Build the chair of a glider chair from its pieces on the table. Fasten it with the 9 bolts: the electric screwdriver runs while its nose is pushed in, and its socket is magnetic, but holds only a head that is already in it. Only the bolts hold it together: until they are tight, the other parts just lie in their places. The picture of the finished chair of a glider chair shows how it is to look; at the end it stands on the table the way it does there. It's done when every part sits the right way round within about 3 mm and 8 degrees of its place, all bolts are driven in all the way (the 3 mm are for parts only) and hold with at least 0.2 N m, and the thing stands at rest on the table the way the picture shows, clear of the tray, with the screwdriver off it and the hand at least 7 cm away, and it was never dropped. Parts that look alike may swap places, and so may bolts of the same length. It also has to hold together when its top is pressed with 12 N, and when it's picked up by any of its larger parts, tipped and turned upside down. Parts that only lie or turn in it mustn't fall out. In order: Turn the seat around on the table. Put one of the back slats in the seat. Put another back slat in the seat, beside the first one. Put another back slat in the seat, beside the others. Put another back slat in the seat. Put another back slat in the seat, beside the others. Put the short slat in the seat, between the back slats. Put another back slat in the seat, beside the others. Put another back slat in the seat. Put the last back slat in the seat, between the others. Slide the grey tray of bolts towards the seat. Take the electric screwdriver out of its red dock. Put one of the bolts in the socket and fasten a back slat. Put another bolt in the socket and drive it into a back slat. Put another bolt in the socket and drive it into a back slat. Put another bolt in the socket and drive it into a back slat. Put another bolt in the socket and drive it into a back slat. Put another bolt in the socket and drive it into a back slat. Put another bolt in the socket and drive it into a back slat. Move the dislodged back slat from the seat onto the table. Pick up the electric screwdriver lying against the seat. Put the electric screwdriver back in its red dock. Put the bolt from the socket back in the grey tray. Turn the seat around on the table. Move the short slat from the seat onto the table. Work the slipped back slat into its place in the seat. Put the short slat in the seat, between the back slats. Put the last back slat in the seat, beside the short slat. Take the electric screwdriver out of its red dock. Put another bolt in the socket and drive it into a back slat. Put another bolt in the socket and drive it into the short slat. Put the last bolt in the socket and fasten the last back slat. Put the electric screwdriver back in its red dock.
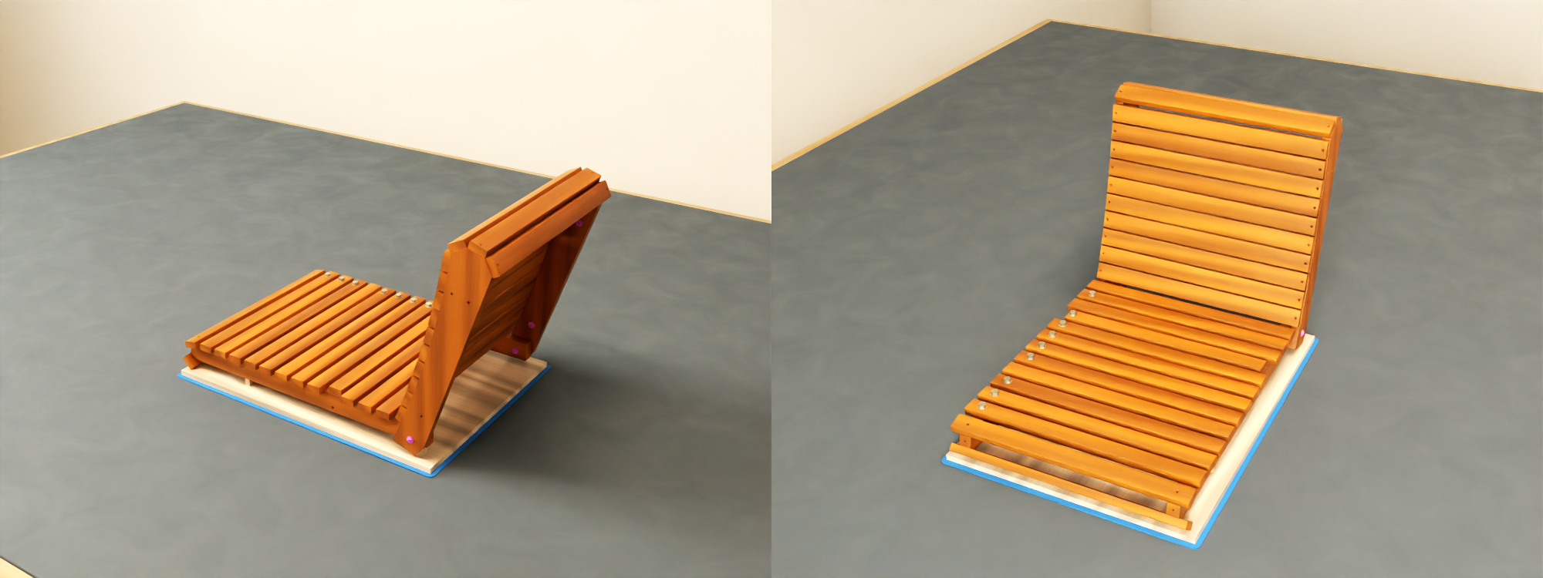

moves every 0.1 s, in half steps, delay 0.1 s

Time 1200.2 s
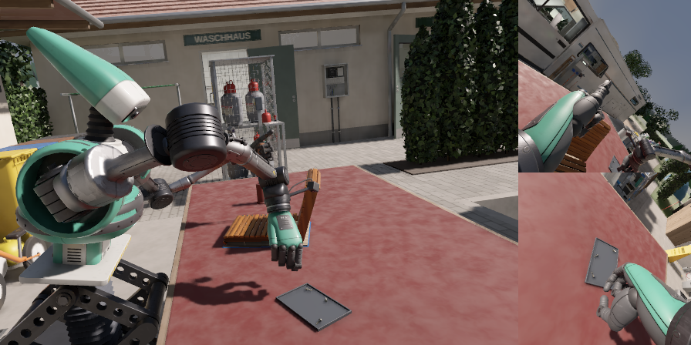C513 R513608447494599515520516403001t517535606i518559608m506543574r490540566l478539559e474518398 L503551557513495401402515486000t565404579i521459574m505459576r489465572l472457575e397589580

R511536457484518480500e510534499
R508534477490510489500e508536495 Le501504503
R507530490496506495500
R504512498
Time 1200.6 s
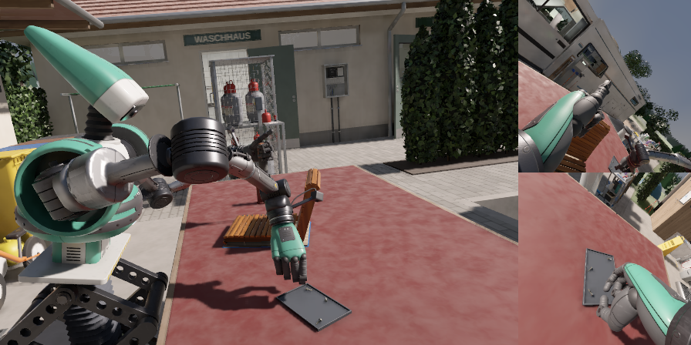C513 R517613440506600506510505401001t517535606i518559608m506543574r490540566l478539559e475524397 L503551557513495401402515486000t565404579i521459574m505459576r489465572l472457575e397589579

hold
hold
R500500500
hold
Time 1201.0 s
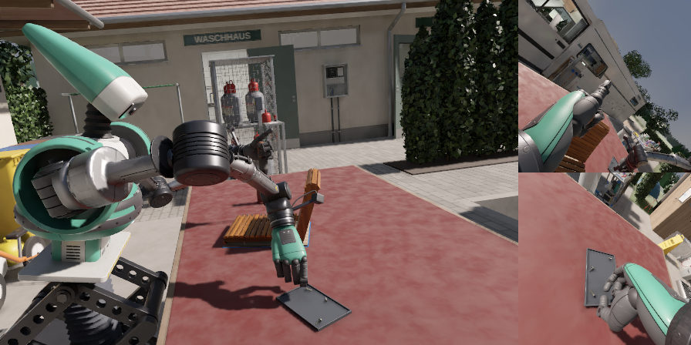C513 R517615439507600506509505401001t517535606i518559608m506543574r490540566l478539559e475525397 L502551557513495401402516486000t565404579i521459574m505459576r489465572l472457575e397588579

hold
hold
hold
L498498499
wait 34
R501500498
R506502499500502500500
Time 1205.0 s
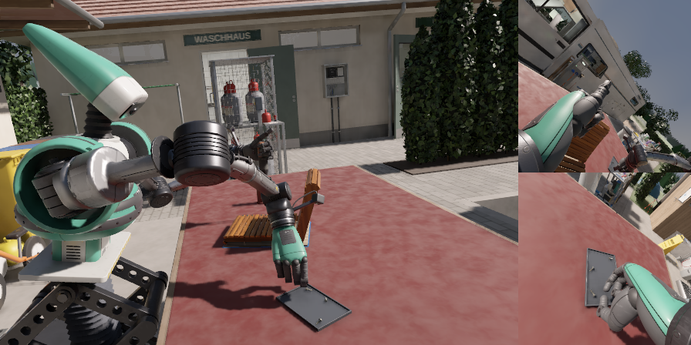C513 R517615439507600506510505401001t517535606i518559608m506543574r490540566l478539559e475525398 L502551557513495401402516486000t565404579i521459574m505459576r489465572l472457575e396588579

R510506499500506500500
R513508499498506499500
R514510497498506499500
R514514497
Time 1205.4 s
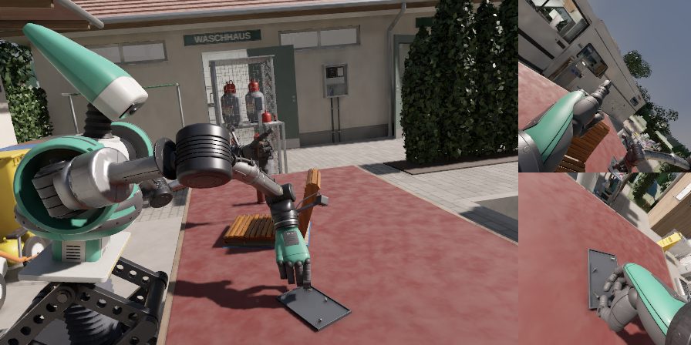C513 R519616439507600505506504400001t517535606i518559608m506543574r490540566l478539559e476527399 L502551557513495401402516486000t565404579i521459574m505459576r489465572l472457575e396588579

R510516499
R506512499
R501508498
R500504500
